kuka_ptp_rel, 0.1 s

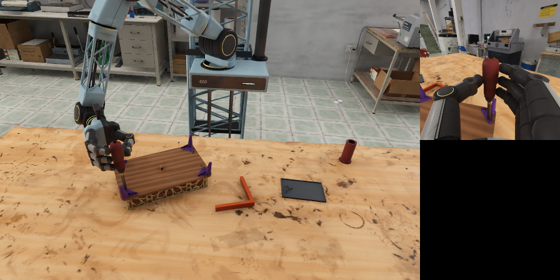R joints 41 53 -4 107 97 89 -68, 719 -259 201, 77 64 -4, 64 -77 -3, 29, tips 0 -26 175, 30 26 178, 0 26 178, -30 24 178. Torso joints 483. Camera 1359 60 702, -83 -6 -56, -8 100 2

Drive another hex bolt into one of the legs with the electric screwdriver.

GRIP(13.8)
